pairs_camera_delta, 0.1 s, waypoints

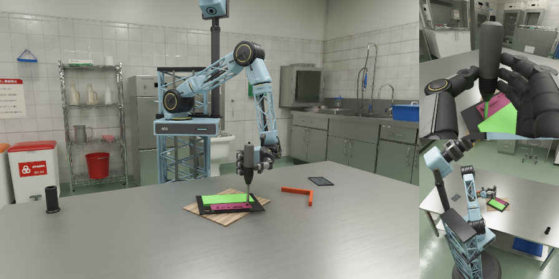R 150 98 1051, -48 15 -86, -88 -10 47, 31, tips 0 -28 175, 30 26 177, 0 25 177, -30 25 177. Base. Camera 444, 0 -98 -17

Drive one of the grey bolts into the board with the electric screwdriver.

position x=+0 y=+1 z=+0 rotation rx=+0.2 ry=+0.0 rz=+0.0 grip=-14 thumb thumb_x=+0 thumb_y=+29 thumb_z=-12 index index_x=+0 index_y=-16 index_z=-6 middle middle_x=+0 middle_y=-15 middle_z=-5 ring ring_x=+0 ring_y=-18 ring_z=-7 | base forward=+0 left=+0 turn_left=+0.0
